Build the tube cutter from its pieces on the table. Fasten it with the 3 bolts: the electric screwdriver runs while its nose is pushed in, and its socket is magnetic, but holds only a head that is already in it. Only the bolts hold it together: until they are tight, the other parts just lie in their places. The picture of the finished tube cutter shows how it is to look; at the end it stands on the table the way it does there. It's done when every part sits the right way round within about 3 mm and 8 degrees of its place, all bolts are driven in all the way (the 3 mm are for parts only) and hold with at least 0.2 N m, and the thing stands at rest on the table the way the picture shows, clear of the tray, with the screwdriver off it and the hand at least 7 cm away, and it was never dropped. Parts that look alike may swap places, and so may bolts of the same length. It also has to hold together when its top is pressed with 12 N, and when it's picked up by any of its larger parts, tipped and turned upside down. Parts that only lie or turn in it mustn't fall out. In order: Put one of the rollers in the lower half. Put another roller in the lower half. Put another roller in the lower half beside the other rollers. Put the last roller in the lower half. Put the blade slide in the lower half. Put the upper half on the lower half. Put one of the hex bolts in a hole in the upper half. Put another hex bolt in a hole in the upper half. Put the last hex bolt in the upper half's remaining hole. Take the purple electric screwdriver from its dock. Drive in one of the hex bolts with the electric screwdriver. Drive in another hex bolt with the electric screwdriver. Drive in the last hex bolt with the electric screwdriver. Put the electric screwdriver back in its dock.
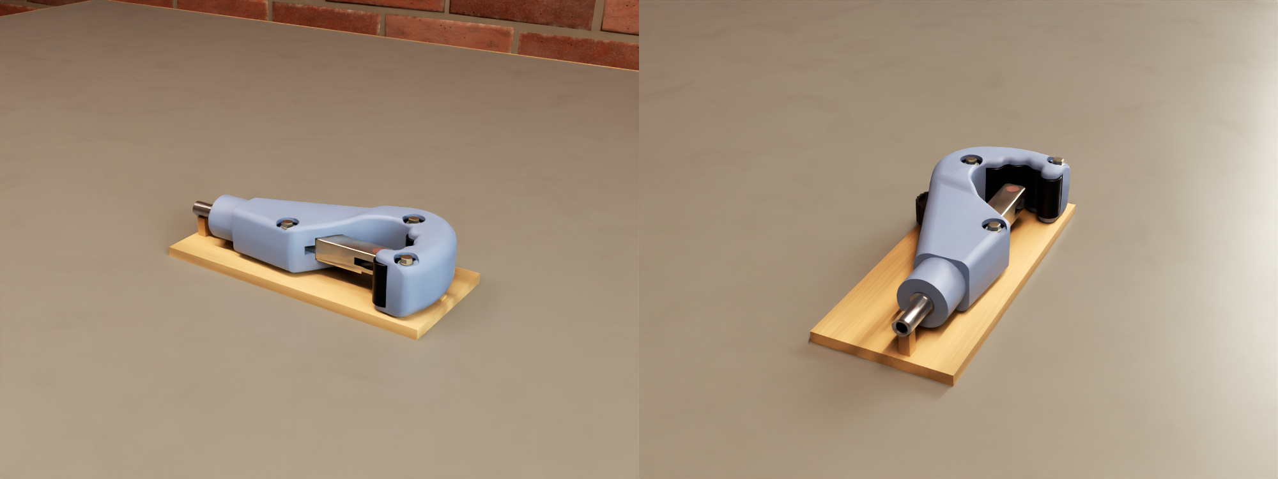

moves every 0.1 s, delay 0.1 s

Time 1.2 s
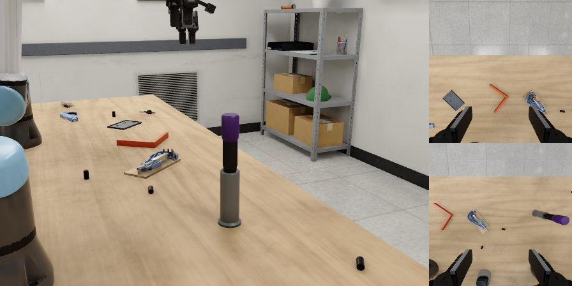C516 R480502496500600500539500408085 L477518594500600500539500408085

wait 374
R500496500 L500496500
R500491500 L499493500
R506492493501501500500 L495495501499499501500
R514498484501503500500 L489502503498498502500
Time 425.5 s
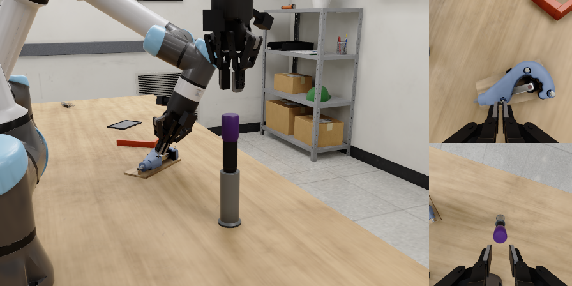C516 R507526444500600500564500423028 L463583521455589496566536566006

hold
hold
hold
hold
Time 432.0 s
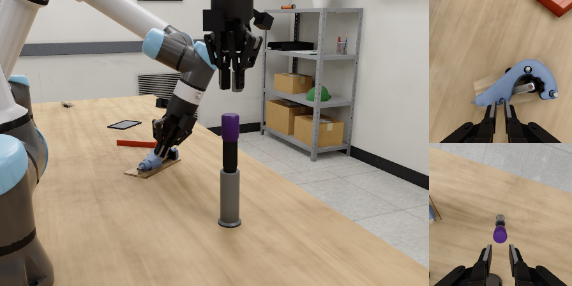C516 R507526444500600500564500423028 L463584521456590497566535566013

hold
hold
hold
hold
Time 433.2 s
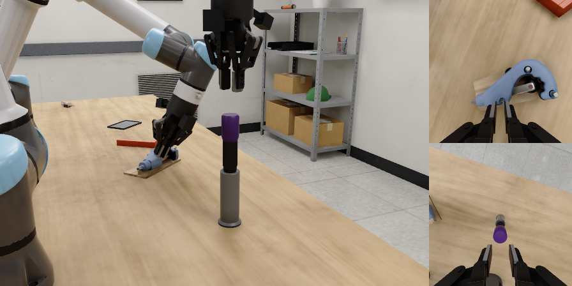C516 R507526444500600500564500423028 L463584521456590497566535566013

hold
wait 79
R500498500 L500499500
R500494500 L500495500
R499487500500499500500 L500491500500501499500
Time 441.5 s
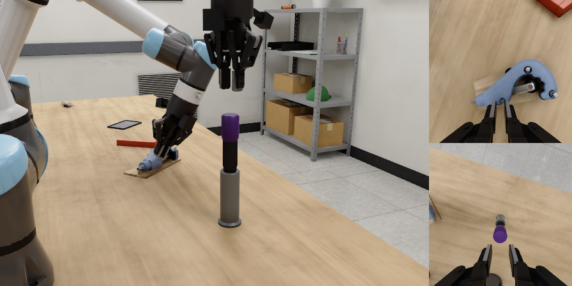C516 R507526444500600500564500423028 L462584521456590497566535566013

R500477500500497500500 L500488500500506496500
R500478500500494500500 L499489500500510492500
R499504498500490500500 L499492499501513490500
R499529498500488500527 L498495499502514490500
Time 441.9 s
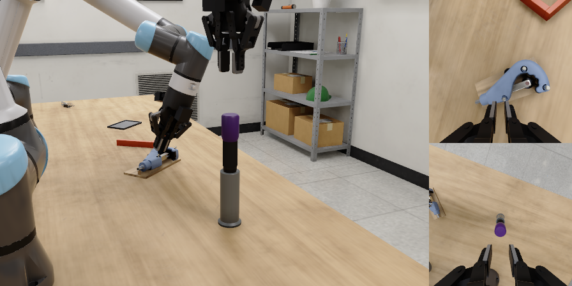C516 R507518444500600500569500428028 L462579521464593501575529559013

R500538499499489500500 L498496499502515490500
R501532500499492500500 L498496499503515490500
R500522500500495500500 L498497498504515491500
R500512501 L498497498504515491500
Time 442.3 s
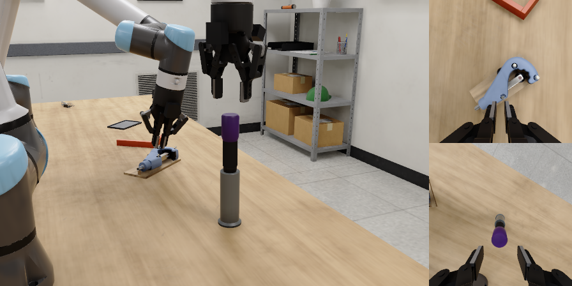C516 R507533443499600499579500439055 L462577521479597511590515541013

L497497498504515491500
R500501500 L497497498505515491495
L497498498506515492500
L496498498507515492500
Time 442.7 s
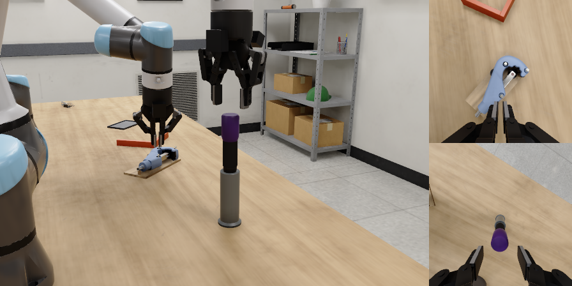C516 R507535443500600500580500440055 L460576520496598521598500519005

L495498498507515493500
L496498498507515493500
L496499498508514493500
L495500498509514494500
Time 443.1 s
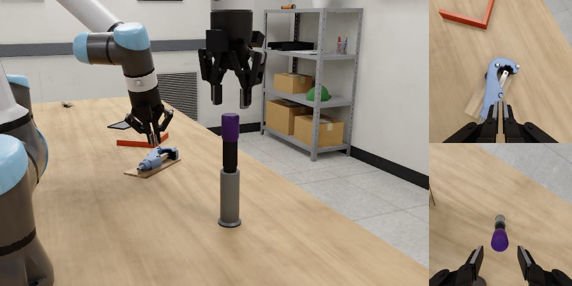C516 R507535443500600500580500439055 L459575519512594531599489496006

L495500497510514494500
L495500497510514494500
L495502498511514495500
L496502498511513495500
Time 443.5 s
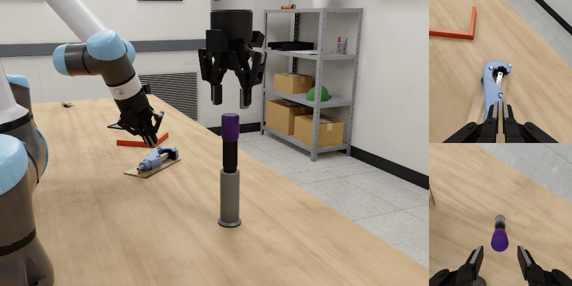C516 R507535443500600500580500439055 L456575518528587540594483472006

L496502498511513495500
L496503499512513495500
L497504499513512496500
L497504498513511496500
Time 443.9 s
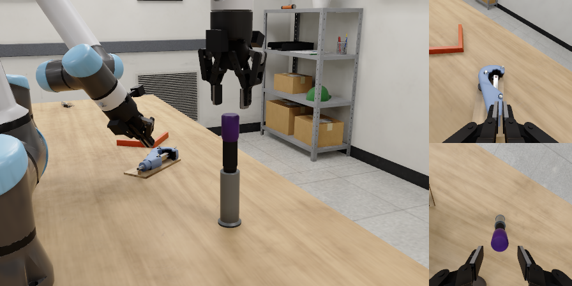C516 R507535443500600500580500439055 L455576517542577547586483451006

L498504498514511496500
L498505498514511496500
L499505499514510496500
L498506500514510497500
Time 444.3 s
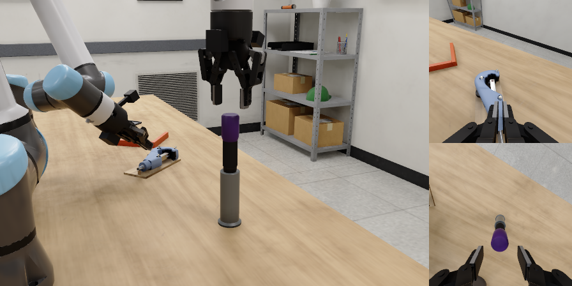C516 R507535443500600500580500439055 L454578516554564554575491435006

L499508500513508498500
L500509499510505498500
L500509500
L500508500501501499500
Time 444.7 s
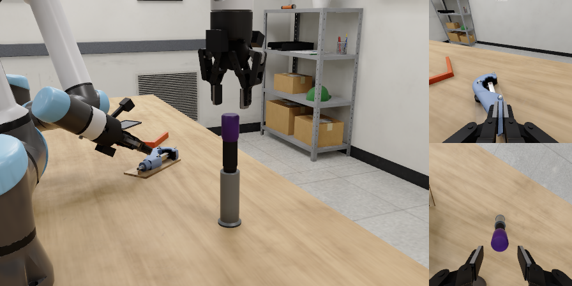C516 R507535443500600500580500439055 L453581516562554558568500427006

L500505499
L500502500
hold
hold
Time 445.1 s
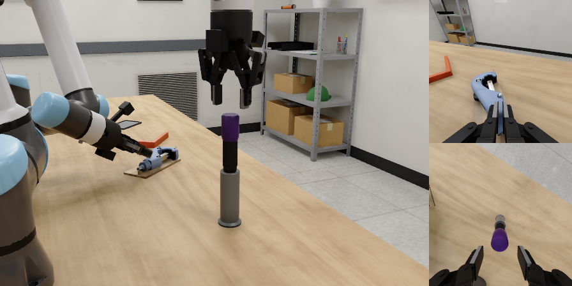C516 R507535443500600500580500439055 L453583516562553557568500426006

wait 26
L500501500
L500502500
L500502500
L500502500
hold
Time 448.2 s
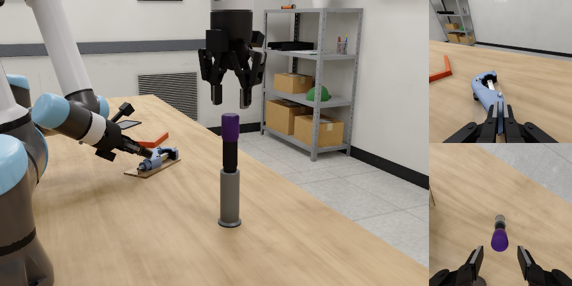C516 R507535443500600500580500439055 L453584516562553557568500426006

L500501500
L500502500
hold
hold
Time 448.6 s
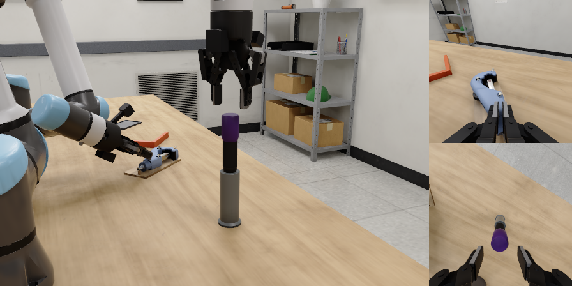C516 R507535443500600500580500439055 L453584516562553557568500426006

hold
hold
hold
L500502500
L500503500
hold
L500503500500500501500
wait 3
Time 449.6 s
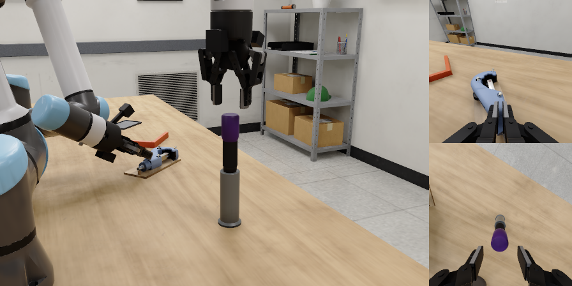C516 R507535443500600500580500439055 L453584516562553558568500427006

hold
L500502500
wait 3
L500503500
hold
hold
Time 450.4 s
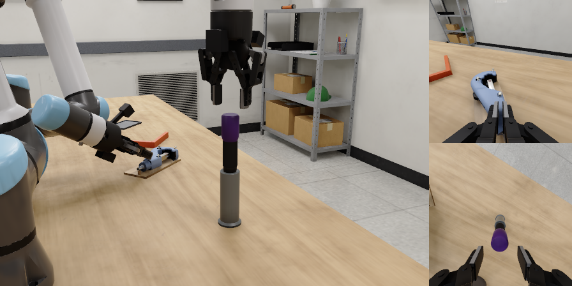C516 R507535443500600500580500439055 L453584516562553558568500427006

hold
L500502500
hold
R500501500
R500503501
R500507501
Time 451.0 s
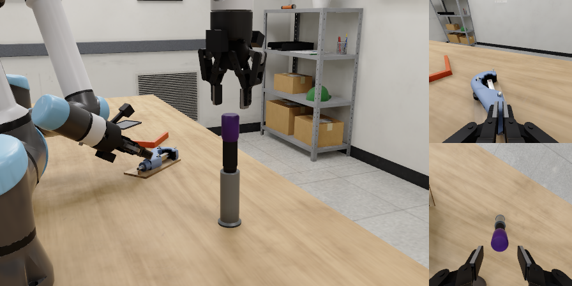C516 R507535443500600500580500439055 L453584516562553558568500427006

R500512501
R500516501
R500518501
R500519500
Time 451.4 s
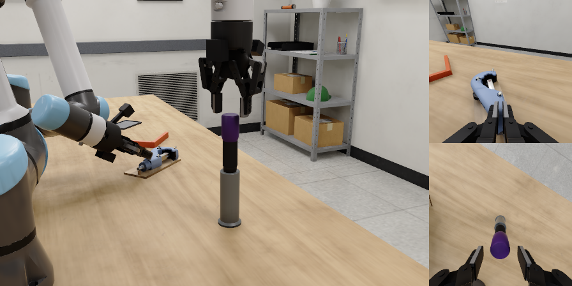C516 R507540444500600500580500439055 L453584516562553558568500427006

R500518500
R499514500
R499508500
R500504500
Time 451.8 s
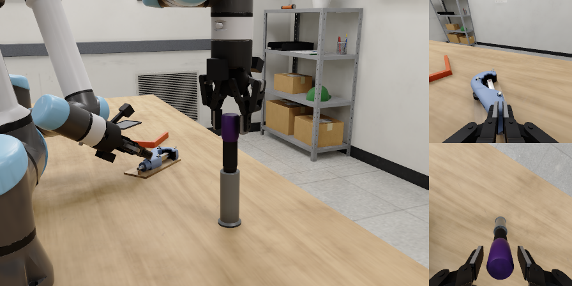C516 R507547444500600500580500439055 L453584516562553558568500427006

hold
hold
R500499500500500500460
R500500500500500500460
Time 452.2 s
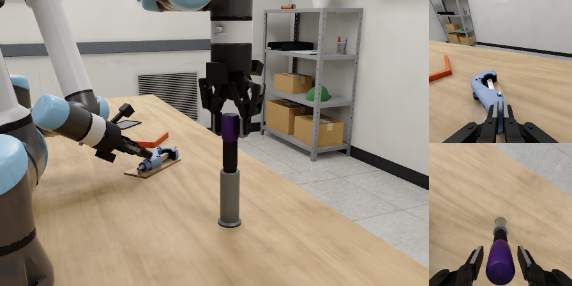C516 R507548444500600500580500439055 L453584516562553558568500427006

R500500500500500500460
R500501500500500500466
hold
L500503501
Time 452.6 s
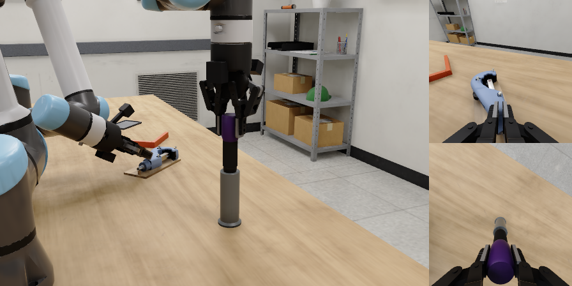C516 R507548444500600500580500439034 L453584516562553558568500427006

hold
hold
hold
hold
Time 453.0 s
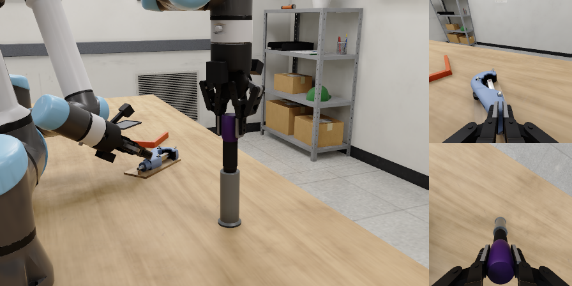C516 R507548444500600500580500439034 L453584516562553558568500427006

hold
hold
hold
hold
hold
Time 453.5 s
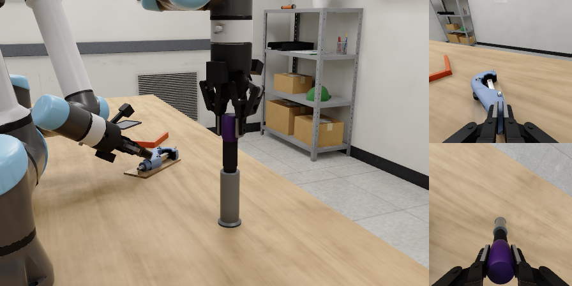C516 R507548444500600500580500439034 L453584516562553558568500427006

hold
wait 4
L500502500
hold
hold
